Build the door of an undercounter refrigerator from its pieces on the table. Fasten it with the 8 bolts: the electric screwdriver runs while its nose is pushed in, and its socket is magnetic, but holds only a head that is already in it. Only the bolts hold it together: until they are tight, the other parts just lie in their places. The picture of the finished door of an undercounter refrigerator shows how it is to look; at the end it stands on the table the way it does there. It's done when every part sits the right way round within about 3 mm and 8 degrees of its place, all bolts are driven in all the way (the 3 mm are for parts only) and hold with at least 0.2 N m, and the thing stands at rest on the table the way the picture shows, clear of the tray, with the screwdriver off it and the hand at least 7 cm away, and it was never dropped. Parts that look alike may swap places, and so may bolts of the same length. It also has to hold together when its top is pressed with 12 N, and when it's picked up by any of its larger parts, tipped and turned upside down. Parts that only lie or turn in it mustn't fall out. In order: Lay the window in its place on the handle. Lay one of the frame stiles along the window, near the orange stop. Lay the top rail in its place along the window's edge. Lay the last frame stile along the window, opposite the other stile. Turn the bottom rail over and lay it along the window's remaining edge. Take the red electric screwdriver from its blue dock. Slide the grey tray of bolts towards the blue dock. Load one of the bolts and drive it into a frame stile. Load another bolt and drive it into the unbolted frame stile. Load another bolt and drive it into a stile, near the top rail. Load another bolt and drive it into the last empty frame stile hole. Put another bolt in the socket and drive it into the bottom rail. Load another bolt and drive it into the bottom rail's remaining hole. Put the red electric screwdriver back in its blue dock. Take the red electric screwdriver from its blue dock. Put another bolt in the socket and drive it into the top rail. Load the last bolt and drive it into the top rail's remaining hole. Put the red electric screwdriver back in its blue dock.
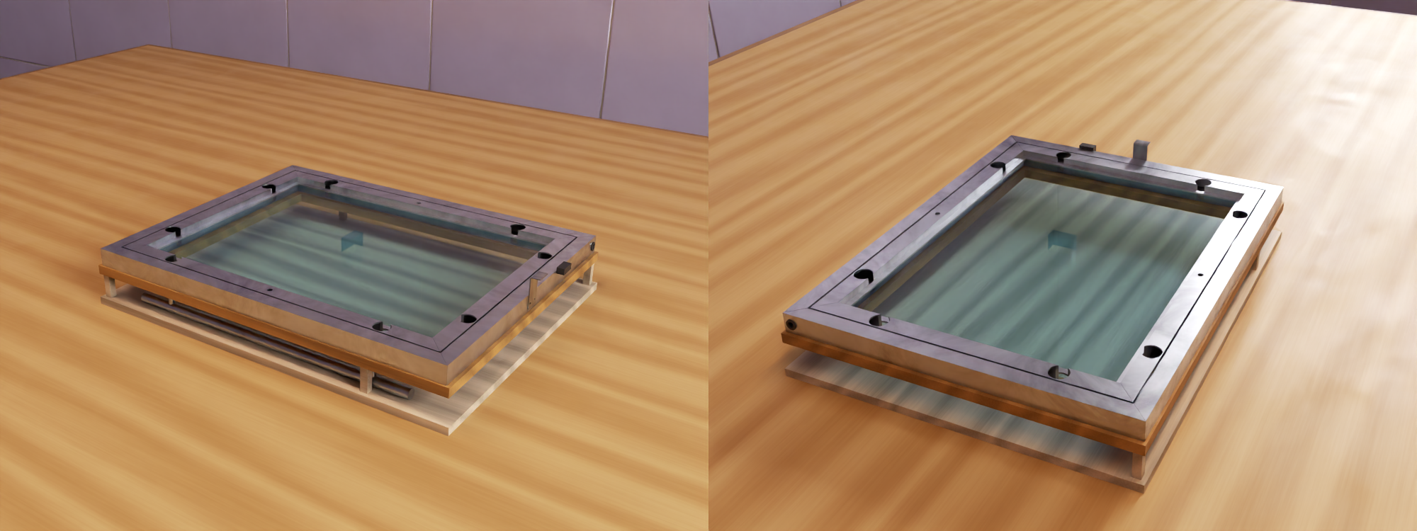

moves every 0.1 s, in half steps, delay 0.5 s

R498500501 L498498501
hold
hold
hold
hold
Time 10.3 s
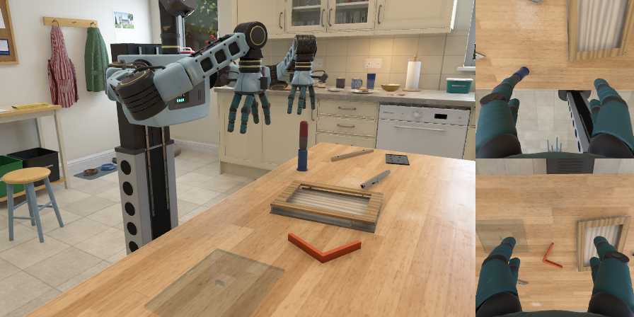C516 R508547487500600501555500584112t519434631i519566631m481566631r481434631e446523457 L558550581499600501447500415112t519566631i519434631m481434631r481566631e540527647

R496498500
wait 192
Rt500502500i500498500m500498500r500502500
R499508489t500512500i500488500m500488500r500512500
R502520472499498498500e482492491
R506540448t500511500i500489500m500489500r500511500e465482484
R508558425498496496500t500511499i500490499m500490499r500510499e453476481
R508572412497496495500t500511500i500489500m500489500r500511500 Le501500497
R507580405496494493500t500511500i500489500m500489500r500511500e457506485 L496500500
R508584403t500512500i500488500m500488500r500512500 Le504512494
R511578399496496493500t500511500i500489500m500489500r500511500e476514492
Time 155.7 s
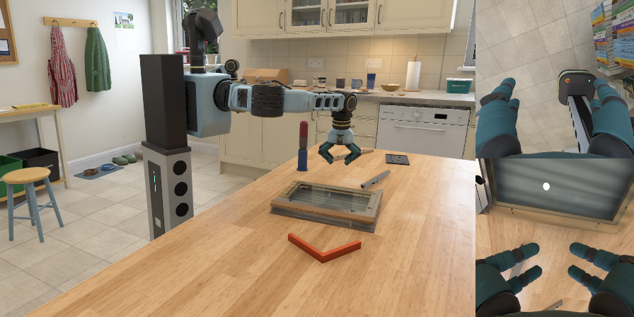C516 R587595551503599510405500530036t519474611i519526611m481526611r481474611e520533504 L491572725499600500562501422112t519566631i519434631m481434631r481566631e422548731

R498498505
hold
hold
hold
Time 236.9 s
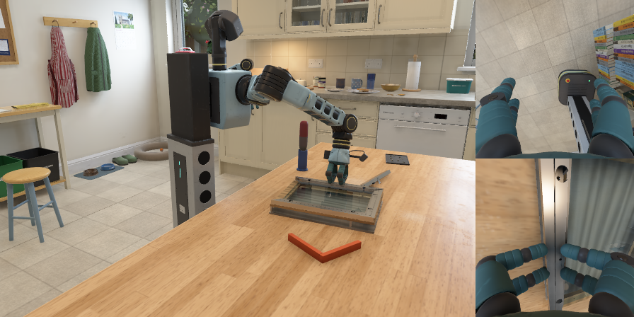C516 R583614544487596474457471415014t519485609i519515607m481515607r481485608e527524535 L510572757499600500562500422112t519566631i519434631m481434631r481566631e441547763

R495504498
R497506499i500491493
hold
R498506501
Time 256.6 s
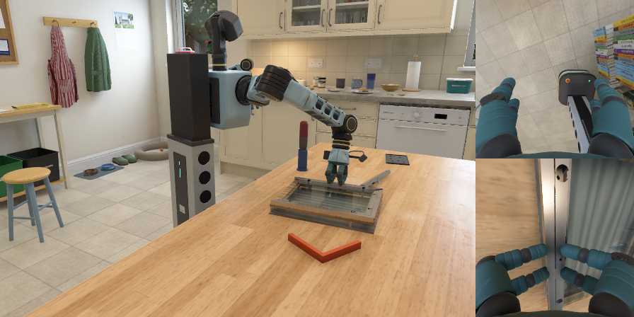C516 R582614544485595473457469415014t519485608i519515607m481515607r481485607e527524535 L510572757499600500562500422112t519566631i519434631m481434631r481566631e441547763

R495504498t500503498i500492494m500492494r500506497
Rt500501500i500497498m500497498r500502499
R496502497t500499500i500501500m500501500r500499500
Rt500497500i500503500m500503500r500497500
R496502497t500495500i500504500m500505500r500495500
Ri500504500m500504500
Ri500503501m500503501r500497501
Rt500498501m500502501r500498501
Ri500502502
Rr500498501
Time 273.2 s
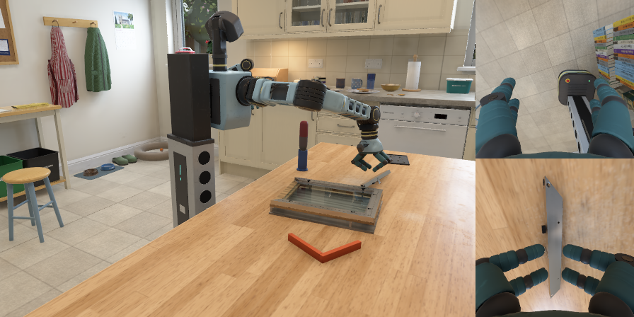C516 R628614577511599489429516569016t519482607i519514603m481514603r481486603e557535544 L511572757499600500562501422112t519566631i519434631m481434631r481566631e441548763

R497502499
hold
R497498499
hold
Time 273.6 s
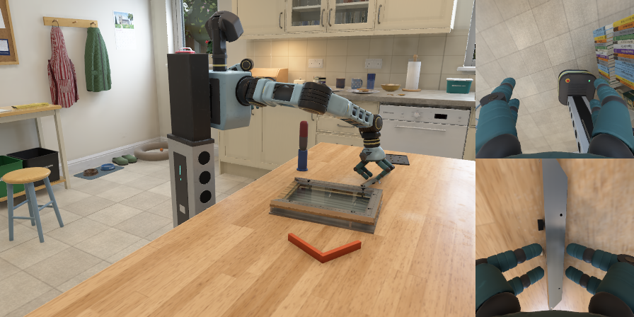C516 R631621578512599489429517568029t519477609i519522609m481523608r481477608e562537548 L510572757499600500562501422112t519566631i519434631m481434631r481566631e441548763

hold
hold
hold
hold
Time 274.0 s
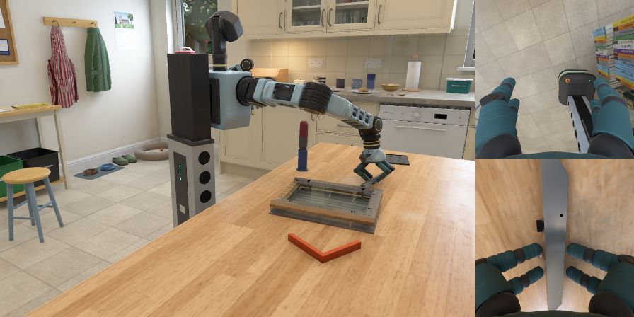C516 R631622578512599489429517568030t519477609i519523609m481523609r481477609e562537548 L510572757499600500562501422112t519566631i519434631m481434631r481566631e441548763

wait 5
Rt500504500i500497500m500497500r500503500
Rt500505500i500495500m500496500r500504500
R500500500m500495500r500504500
Rt500501500i500499500m500499500r500501500
Rt500503498i500496498m500496498r500504498
R497500499t500505496i500492495m500492495r500508495
Rt500507495i500490493m500490494r500510494
Rt500505497m500492496
R499504498t500504499i500494498m500494498r500506498
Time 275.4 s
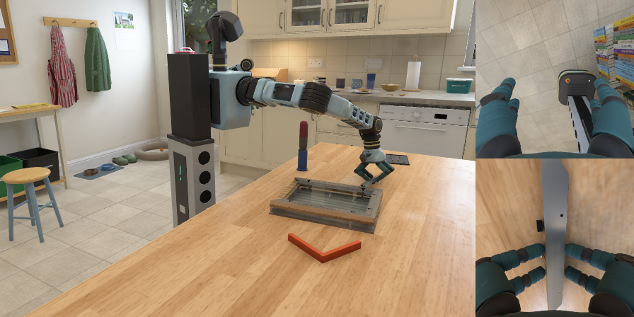C516 R631622578512599489429517568022t519481609i519519609m481520609r481480609e562537548 L510572757499600500562501422112t519566631i519434631m481434631r481566631e441548763

Rt500504499i500493497r500506498
Ri500492497m500493497
Rt500504498i500492496
Rr500506497
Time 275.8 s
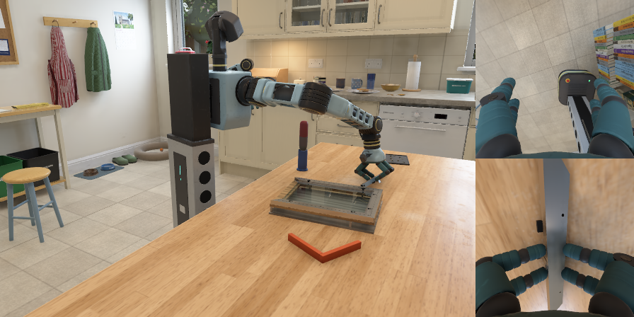C516 R631622578513599489429517568016t519484607i519516606m481516606r481484606e562537548 L510572757499600500562501422112t519566631i519434631m481434631r481566631e441548763

hold
hold
Rm500493496
Rt500504499
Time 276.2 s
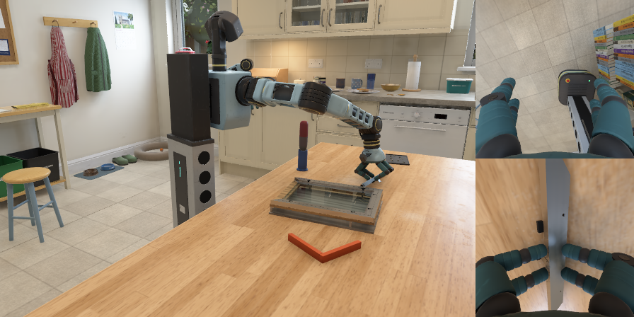C516 R631622578513599489429517568015t519484607i519516607m481516607r481485606e562537548 L510572757499600500562500422112t519566631i519434631m481434631r481566631e441548763

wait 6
Ri500492495
Rm500493495
hold
hold
hold
hold
Rr500506498
hold
hold
hold
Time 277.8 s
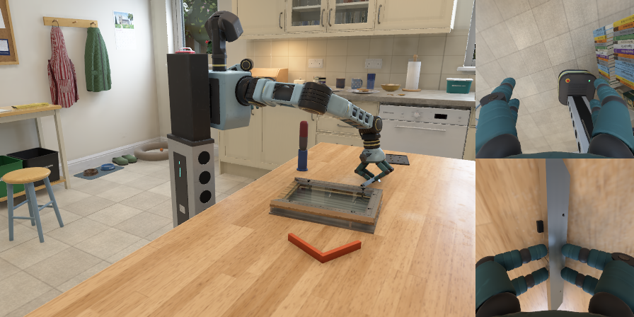C516 R631622578512599489429517568015t519485607i519516607m481516607r481485606e562537548 L510572757499600500562500422112t519566631i519434631m481434631r481566631e441548763

hold
hold
hold
hold
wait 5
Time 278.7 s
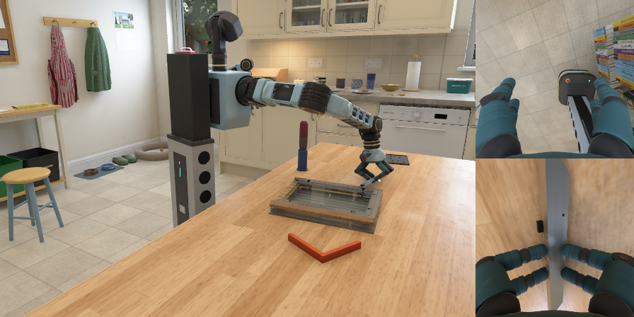C516 R631622578512599489429517568015t519484607i519516607m481516607r481484607e562537548 L510572757499600500562500422112t519566631i519434631m481434631r481566631e441548763

hold
hold
hold
hold
hold
Rm500492495
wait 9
R499502498 L499496498
R499498498 L499490498e498488501
R499482498 L499470498e502474504
R499462498t500503499 L497448499e504460505
R497442499i500491494m500492494 L496426500e509444505
R498430501e487492491 L496410500e508426503
R498432501 L497412499e506422499
R497440499e489502492 L497422499e503430496
R497456499 L497444499
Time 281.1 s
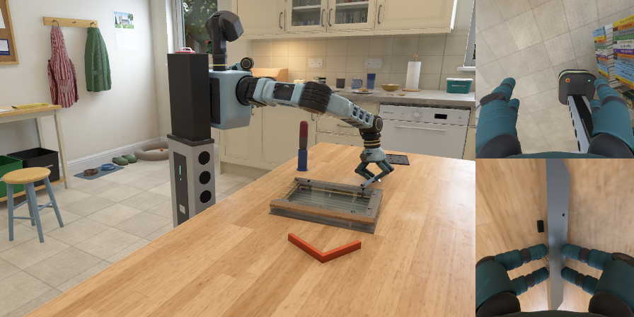C516 R631620578512599489429517568015t519485607i519516608m481516608r481485607e562537548 L511569757499600500562501422112t519566631i519434631m481434631r481566631e441546763

R497472499 L497468499
Le499486498
L498496501
hold
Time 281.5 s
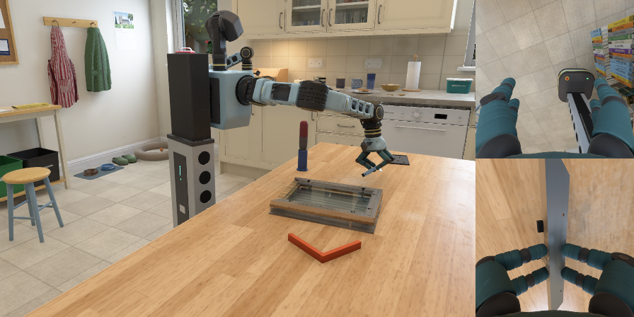C516 R631609578513599489429517568015t519484608i519516608m481516608r481485607e560535546 L510555757499600500562501422112t519566631i519434631m481434631r481566631e443535764

hold
hold
R498498501
B499500498
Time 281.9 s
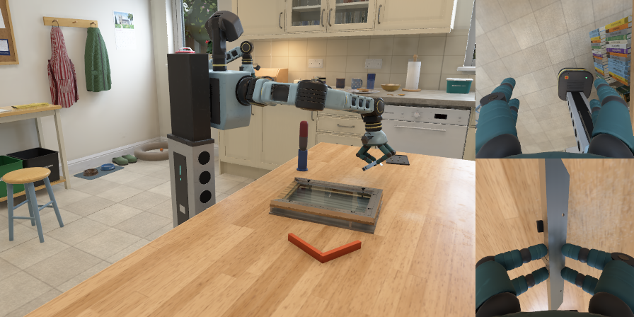C516 R631605578513599489429517568015t519484608i519516608m481516607r481485607e558535545 L510549757499600500562500422112t519566631i519434631m481434631r481566631e443529763

B494497487
B486493470
B478490454
B474489446
B474489447
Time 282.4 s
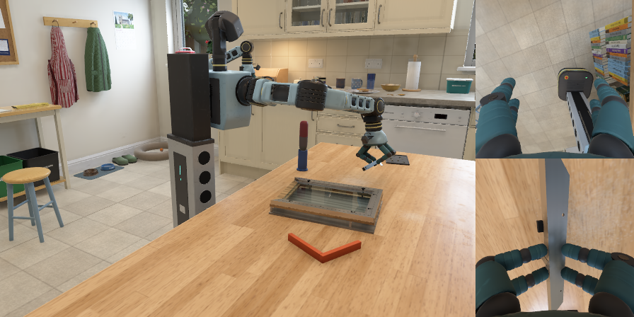C516 R631605578512599489429517568015t519484608i519516608m481516607r481485607e558535545 L510549757499600500562500422112t519566631i519434631m481434631r481566631e443528763

B480492459
B490496478
B495497487
B491493477
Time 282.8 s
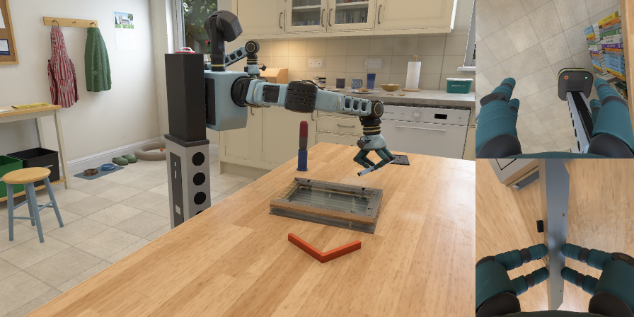C516 R620605556511599487436517575015t519484608i519516608m481516607r481485607e548535533 L519549746499600500554500416112t519566631i519434631m481434631r481566631e450528760

B483487460
B477484448
B476483447
B480486455
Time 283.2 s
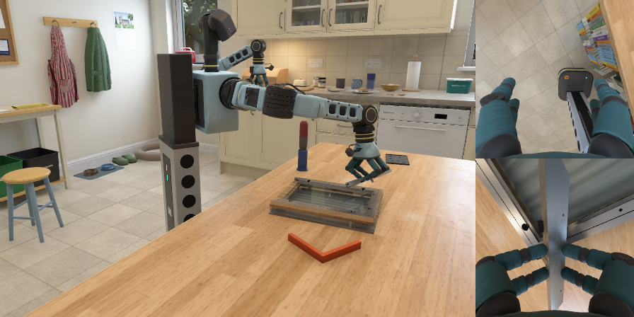C516 R607605534510599487444517581015t519484608i519516608m481516607r481485607e531535517 L525549733499600500545501411112t519566631i519434631m481434631r481566631e460528753

B488491472
B494496486
B494494482
B488488466
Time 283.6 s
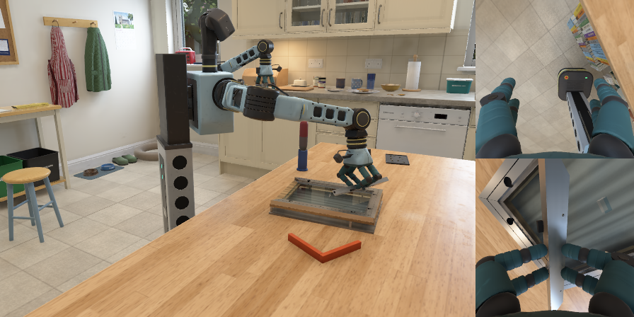C516 R591605509508599485454517587015t519484608i519516608m481516607r481485607e515535504 L534549717499600500534500406112t519566631i519434631m481434631r481566631e469528746

L493494490 B482482451
B479479446
B481481450
B487487464
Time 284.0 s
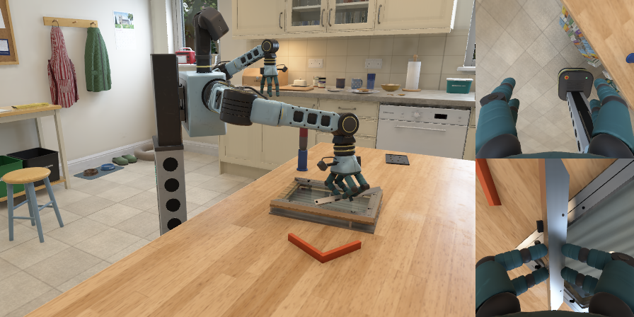C516 R579605495507599485461517591015t519484608i519516608m481516607r481485607e500535493 L538549706499600500527500404112t519566631i519434631m481434631r481566631e478528738

B494494482
B496494486
B493488474
B488480456
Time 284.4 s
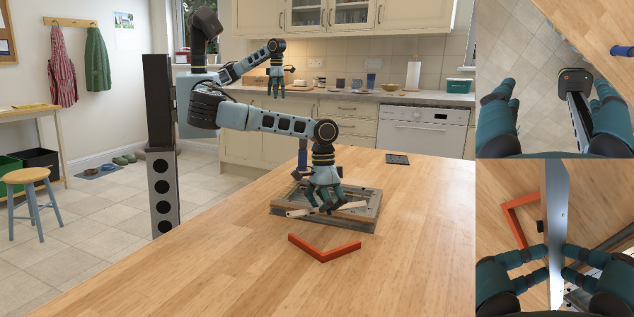C516 R555605468505599484475517595015t519484608i519516608m481516607r481485607e479535480 L544549683499600501513501401112t519566631i519434631m481434631r481566631e488528726

B484476447
B484476448
B488481459
B494490476
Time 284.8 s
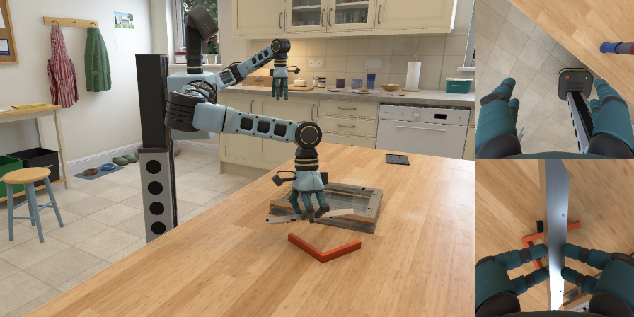C516 R544604459504598483481517597015t519484608i519516608m481516607r481485607e467535473 L548550675499600500506500400112t519566631i519434631m481434631r481566631e494528718

hold
Rm500492493
hold
hold
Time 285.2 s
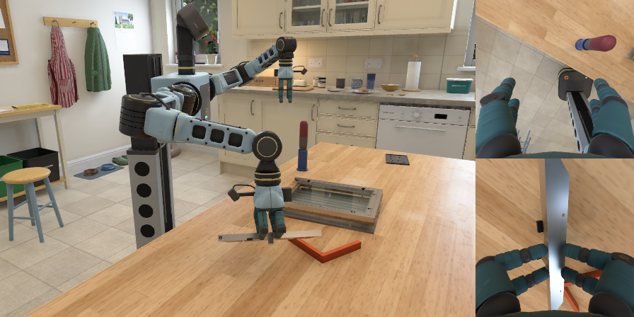C516 R515606434502599484496516599015t519484608i519516608m481516607r481485607e443535462 L550548646499600501491501400112t519566631i519434631m481434631r481566631e505528701

hold
hold
hold
hold
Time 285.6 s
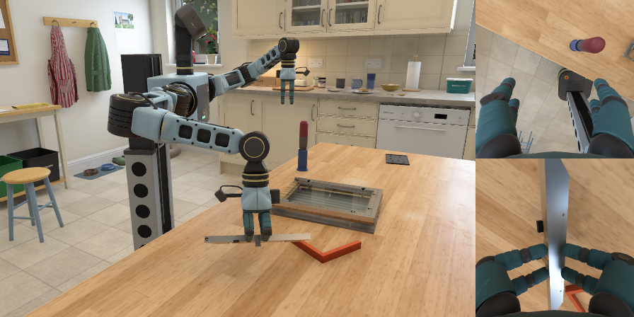C516 R511605433501599483498517599015t519484608i519516608m481516607r481485607e436535460 L552550644499600500489500401112t519566631i519434631m481434631r481566631e508528696

hold
hold
hold
hold
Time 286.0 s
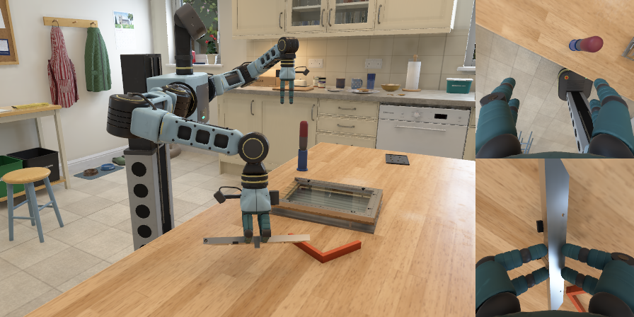C516 R510605432501599483498517599015t519484608i519516608m481516607r481485607e436535460 L551549643499600501489501401112t519566631i519434631m481434631r481566631e508528696

hold
hold
hold
hold
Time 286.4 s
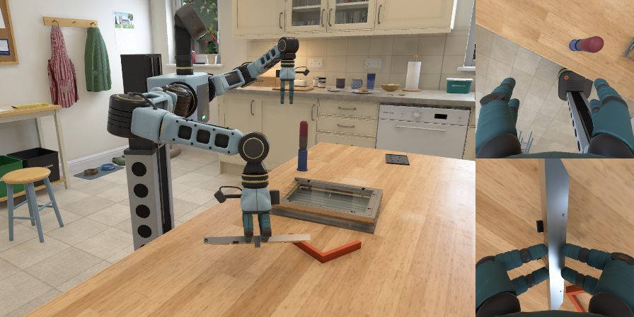C516 R511605432501599483498517599015t519484608i519516608m481516607r481485607e436535460 L551549643499600501489500401112t519566631i519434631m481434631r481566631e508528696

R499498503i500491493
R501496506
R504494513502500499500
R511490532504500500500t500503499
R519484553509502500500
R526478576512502501500
R531474592513504500500m500492494
R536472600516502501500
R536472605518502500500
